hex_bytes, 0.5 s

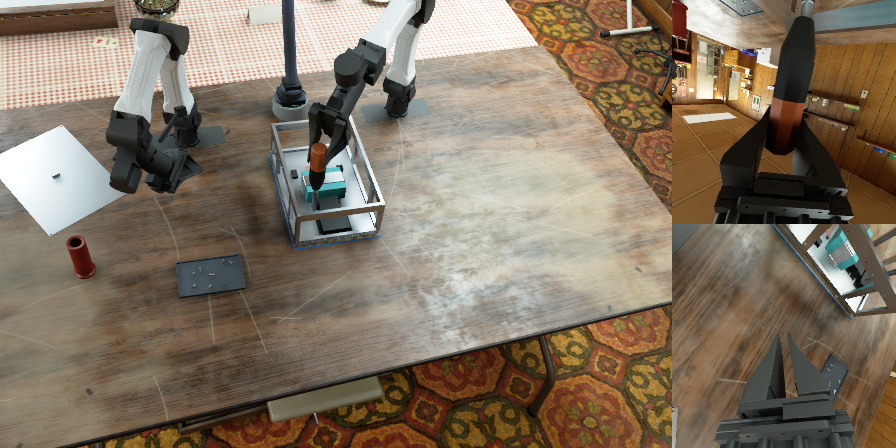R -221 1201 1111, 60 78 15, 76 -50 -41, 11. L 58 1078 1043, -40 34 -85, 90 0 -43, 34. Camera 2071, 7 78 63, 100 -9 0

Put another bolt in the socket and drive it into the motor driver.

76673F7E596A7E43C8D9C8998328328107F67FAAEB
